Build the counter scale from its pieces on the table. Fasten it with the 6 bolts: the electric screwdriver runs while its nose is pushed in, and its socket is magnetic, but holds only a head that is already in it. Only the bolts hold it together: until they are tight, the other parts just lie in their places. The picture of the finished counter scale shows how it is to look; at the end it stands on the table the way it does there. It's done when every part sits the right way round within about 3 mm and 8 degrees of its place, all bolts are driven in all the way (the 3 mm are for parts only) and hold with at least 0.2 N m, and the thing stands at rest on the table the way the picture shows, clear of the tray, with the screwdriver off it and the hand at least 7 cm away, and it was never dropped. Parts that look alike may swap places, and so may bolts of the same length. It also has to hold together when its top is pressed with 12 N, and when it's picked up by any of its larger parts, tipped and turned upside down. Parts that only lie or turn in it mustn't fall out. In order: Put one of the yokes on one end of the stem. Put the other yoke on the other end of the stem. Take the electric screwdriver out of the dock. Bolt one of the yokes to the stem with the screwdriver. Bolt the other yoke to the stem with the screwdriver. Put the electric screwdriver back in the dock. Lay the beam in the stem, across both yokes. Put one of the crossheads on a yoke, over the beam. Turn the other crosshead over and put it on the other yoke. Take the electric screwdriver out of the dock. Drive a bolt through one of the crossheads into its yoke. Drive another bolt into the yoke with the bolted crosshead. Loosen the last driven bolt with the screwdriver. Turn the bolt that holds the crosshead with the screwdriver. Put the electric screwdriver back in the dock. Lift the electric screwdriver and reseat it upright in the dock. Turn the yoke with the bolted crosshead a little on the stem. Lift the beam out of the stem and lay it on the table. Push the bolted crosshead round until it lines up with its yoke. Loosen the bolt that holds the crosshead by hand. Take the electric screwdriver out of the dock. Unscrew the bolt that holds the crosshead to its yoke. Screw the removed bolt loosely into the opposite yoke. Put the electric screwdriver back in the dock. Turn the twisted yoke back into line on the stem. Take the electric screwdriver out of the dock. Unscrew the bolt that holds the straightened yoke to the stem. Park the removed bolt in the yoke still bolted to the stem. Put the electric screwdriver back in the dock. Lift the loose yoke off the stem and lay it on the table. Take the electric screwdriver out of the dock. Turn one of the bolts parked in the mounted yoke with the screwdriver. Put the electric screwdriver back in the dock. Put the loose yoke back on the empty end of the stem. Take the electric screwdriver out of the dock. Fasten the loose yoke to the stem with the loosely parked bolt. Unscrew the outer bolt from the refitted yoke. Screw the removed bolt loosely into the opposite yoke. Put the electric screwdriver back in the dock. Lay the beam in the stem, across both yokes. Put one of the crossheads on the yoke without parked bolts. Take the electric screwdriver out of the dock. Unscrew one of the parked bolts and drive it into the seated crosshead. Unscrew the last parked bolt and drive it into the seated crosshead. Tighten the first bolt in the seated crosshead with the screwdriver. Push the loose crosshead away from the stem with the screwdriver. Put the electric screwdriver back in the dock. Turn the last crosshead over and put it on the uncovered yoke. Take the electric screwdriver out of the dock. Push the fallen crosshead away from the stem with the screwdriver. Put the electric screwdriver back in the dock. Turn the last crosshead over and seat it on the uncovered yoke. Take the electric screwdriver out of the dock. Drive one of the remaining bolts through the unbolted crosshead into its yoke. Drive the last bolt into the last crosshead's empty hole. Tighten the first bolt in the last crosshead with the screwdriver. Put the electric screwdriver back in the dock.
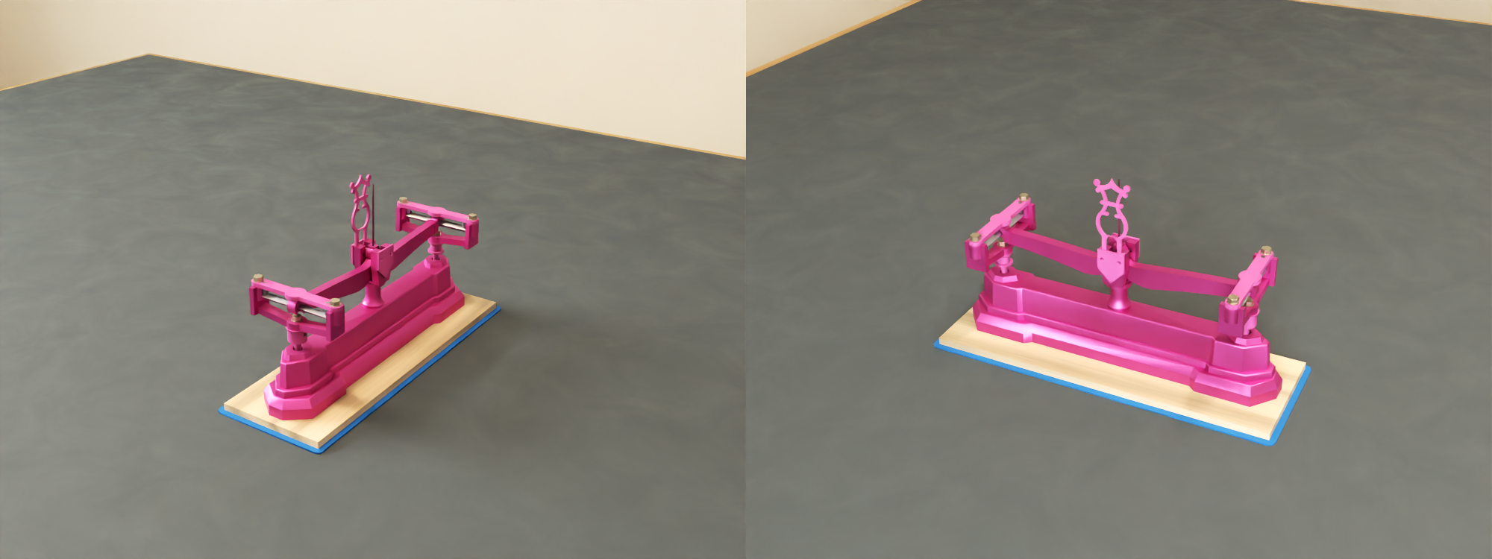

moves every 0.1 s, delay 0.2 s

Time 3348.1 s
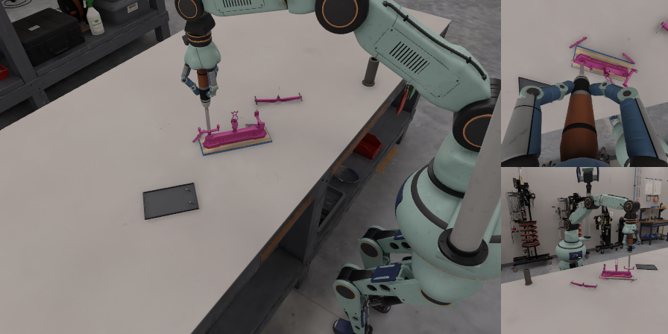C546 R466660472502600501600498506022t500475645i514507642m486507642e545584439

R500503500
R500499500
Rt501527485
Rt501528485
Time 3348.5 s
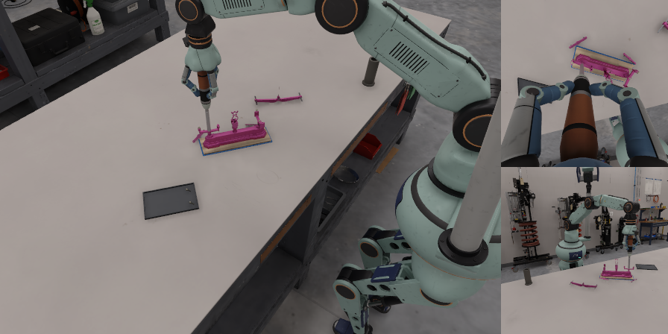C546 R466662472502600501600498506022t500475645i514507642m486507642e545584439

Rt501528484
hold
hold
hold
hold
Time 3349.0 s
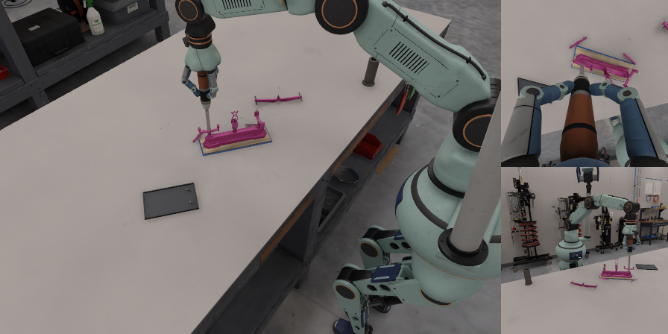C546 R466661472502600501600498506022t500475645i514507642m486507642e545584439

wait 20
R500498500
R500497500
R500497500
hold
R500500500i482480483
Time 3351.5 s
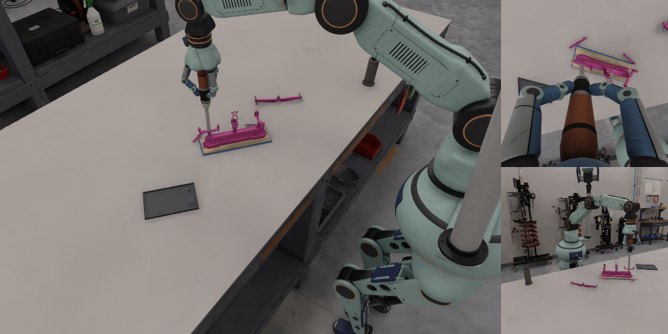C546 R466661472502600501600498506022t500475645i514507642m486507642e545584439

R500502500m515483487
R500502500
R500502500
R500499500
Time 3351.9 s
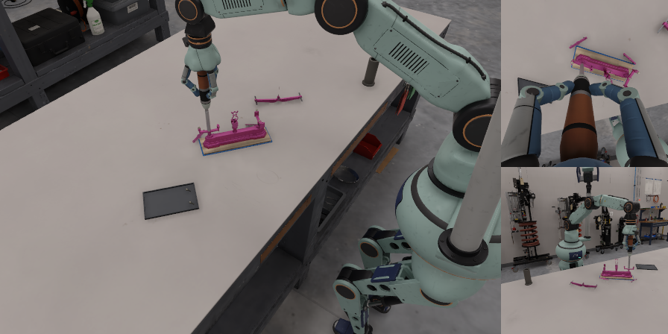C546 R466661472502600501600498506022t500475645i514507642m486507642e545585439

hold
hold
hold
hold
hold
